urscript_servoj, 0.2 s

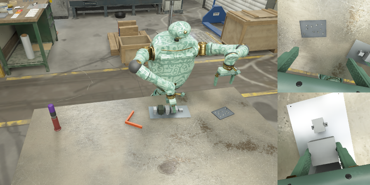R joints 117 30 -129 117 -106 49 -11, 443 -93 38, 4 25 -97, 99 -14 0, 53. L joints 121 44 -90 99 150 -126 101, 512 216 279, 0 0 -100, 0 -100 0, 110. Torso joints 229. Base. Camera 1581 -617 1090, -79 17 -59, 21 98 1
servoj([2.0488, 0.5295, -2.2467, 2.0371, -1.8422, 0.8508, -0.1954]) # right
rq_move(131) # right
servoj([2.1194, 0.7603, -1.5637, 1.7218, 2.6143, -2.1953, 1.7629]) # left
rq_move(0) # left
set_torso([0.229])
set_base([0.000, 0.000, 0.0000])

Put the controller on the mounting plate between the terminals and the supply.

servoj([2.0353, 0.5253, -2.2505, 2.0291, -1.8548, 0.8435, -0.1878]) # right
rq_move(164) # right
